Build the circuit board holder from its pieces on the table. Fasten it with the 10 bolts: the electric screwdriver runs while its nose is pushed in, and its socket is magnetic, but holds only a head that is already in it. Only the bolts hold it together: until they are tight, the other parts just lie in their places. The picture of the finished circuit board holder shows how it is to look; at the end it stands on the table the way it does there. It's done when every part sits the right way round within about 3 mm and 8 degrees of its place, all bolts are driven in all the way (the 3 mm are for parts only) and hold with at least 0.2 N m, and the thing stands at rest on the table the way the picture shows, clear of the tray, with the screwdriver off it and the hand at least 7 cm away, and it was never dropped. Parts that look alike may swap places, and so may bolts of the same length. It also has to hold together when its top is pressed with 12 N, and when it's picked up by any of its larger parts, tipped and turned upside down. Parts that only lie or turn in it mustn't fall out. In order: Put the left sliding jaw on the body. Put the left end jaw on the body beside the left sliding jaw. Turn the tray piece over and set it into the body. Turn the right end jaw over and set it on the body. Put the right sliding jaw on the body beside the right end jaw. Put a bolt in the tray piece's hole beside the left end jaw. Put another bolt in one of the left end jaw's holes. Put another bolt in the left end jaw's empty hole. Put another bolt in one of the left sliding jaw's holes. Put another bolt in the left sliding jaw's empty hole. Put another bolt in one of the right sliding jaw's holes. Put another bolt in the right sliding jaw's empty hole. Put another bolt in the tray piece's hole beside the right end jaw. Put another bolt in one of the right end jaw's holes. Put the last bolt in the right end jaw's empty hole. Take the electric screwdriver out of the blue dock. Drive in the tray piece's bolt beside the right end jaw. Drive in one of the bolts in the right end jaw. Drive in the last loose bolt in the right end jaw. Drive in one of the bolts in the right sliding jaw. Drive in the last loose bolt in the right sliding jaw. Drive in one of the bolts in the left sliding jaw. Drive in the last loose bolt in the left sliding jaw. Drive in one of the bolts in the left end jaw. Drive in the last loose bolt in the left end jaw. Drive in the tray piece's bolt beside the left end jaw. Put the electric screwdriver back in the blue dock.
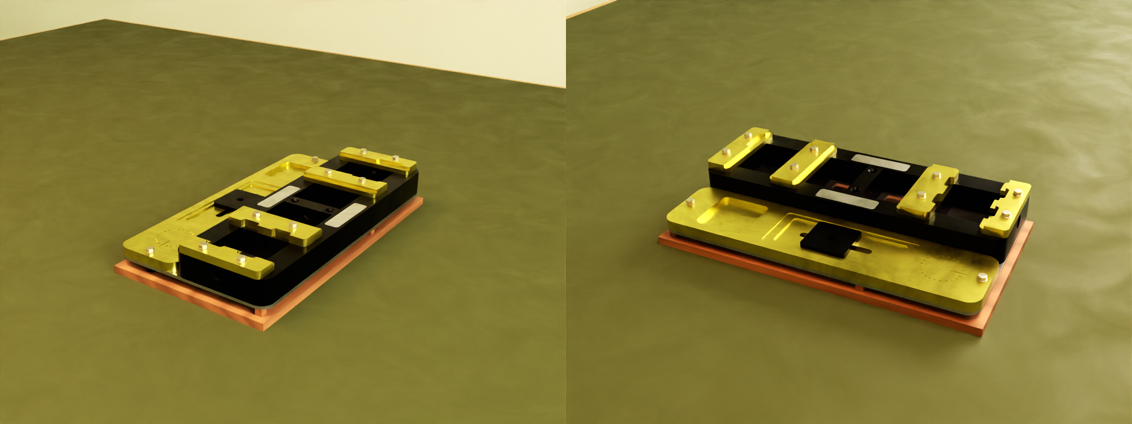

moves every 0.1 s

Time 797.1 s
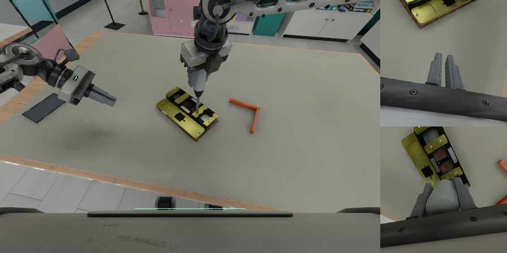C556 R505572336487597522586500551037e580505302 L434590331571571501502499400008e378545260 E500557

hold
R500506500
hold
R500506500
hold
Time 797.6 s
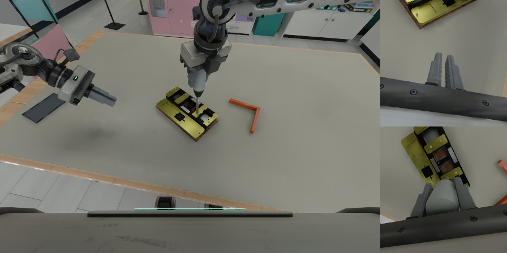C556 R505572336487597522586500551037e579505302 L434590331571571501502499400008e378545260 E500557

R500506500
hold
hold
hold
hold
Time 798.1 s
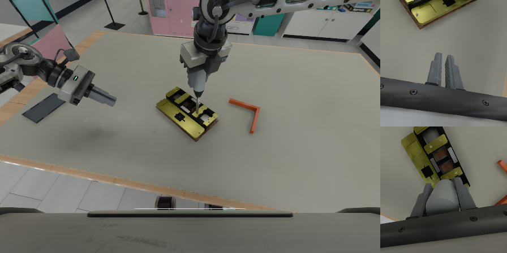C556 R505572336487597522586500551037e579505302 L434590331571571501502499400008e378545260 E500557

hold
hold
hold
hold
hold
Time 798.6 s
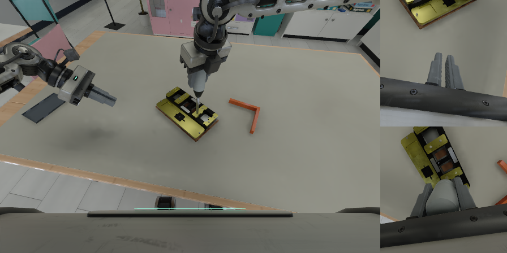C556 R505572336487597522586500551037e579505302 L434590331571571501502499400008e378545260 E500557

hold
R501505501
hold
hold
R500505500
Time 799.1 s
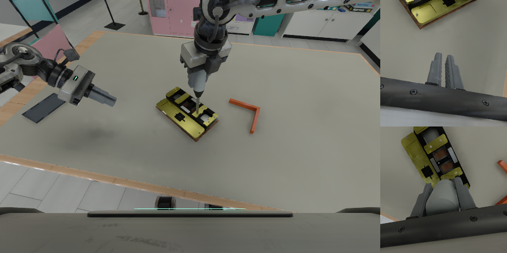C556 R505572336487597522586500551037e579505302 L434590331571571501502499400008e378545260 E500557

hold
hold
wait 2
R500498501
R499487503
R491485513
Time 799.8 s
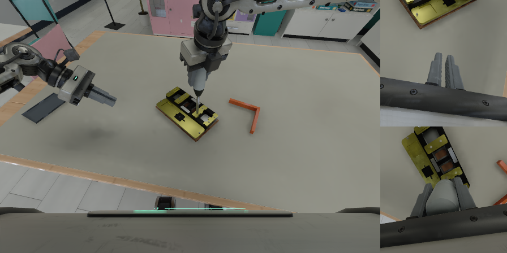C556 R505570336487597521586500551037e579504302 L434590331571571501502499400008e378545260 E500557

R480486525
R472493531
R469498534e460505510
R474500529
R481500522
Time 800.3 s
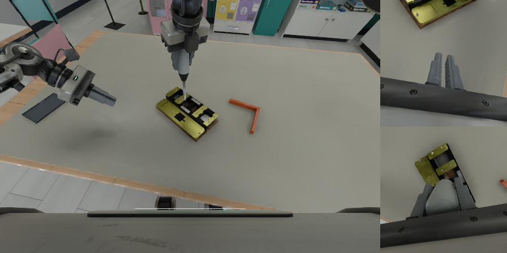C556 R491567352487597521586501551037e562507306 L434590331571571501502499400008e378545260 E500557

R490499512
hold
hold
R500499500
hold
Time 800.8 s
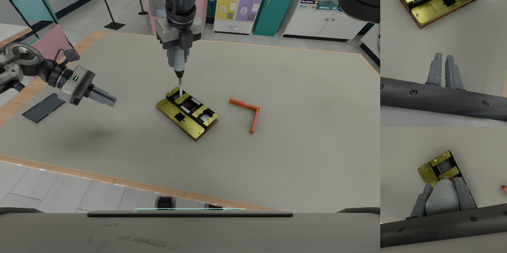C556 R489567355486597522586501551037e558508307 L434590331571571501502499400008e378545260 E500557

R500499500
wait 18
R499499499
R496502498
R494505497
R496506497
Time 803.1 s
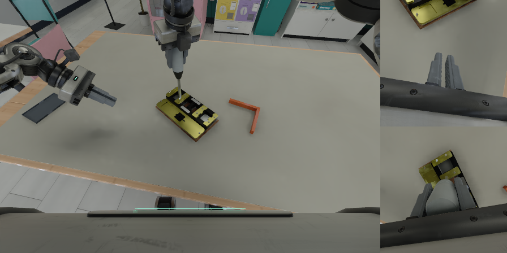C556 R487569354487597522586501551037e557508307 L434590331571571501502499400008e378545260 E500557

R498505498
R499504500
R500505500
R500507500
R500508500
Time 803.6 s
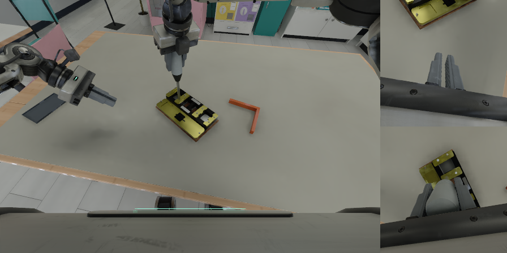C556 R487571354486597522586501551037e557509307 L434590331571571501502499400008e378545260 E500557

hold
hold
hold
hold
hold
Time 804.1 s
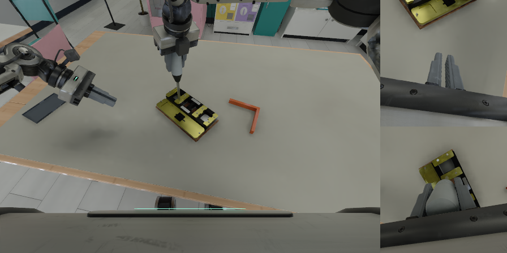C556 R486571354486597522586500551037e557510308 L434590331571571501502499400008e378545260 E500557

hold
hold
R501506500
R501507500
hold
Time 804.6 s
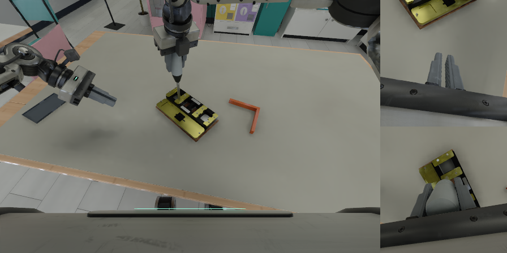C556 R487571354486597522586501551037e557510308 L434590331571571501502499400008e378545261 E500557

hold
R500507500
hold
hold
hold
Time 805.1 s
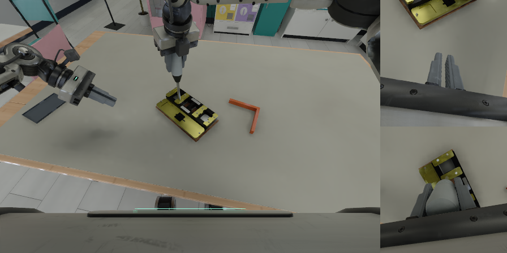C556 R486571354486597522586500551037e557510308 L434590331571571501502500400008e378545261 E500557

hold
hold
hold
hold
hold
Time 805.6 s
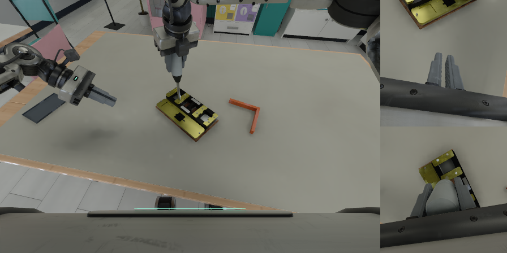C556 R486572354486597522586500551037e557510308 L434590331571571501502499400008e378545260 E500557

hold
R500506499
hold
hold
R501506500
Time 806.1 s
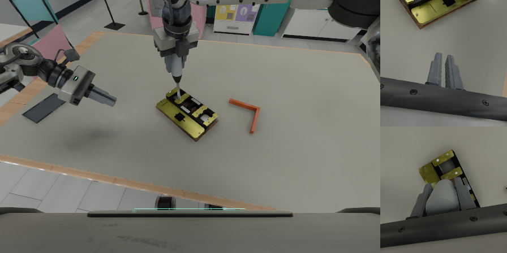C556 R486572354487597523586500551037e557510308 L434590331571571501502499400008e378545260 E500557

hold
hold
R500506500
hold
hold
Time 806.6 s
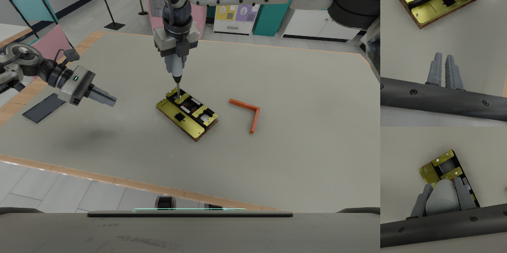C556 R486572354486597522586500551037e557510308 L434590331571571501502499400008e378545260 E500557

R500506499
hold
R500506500
hold
R500506500
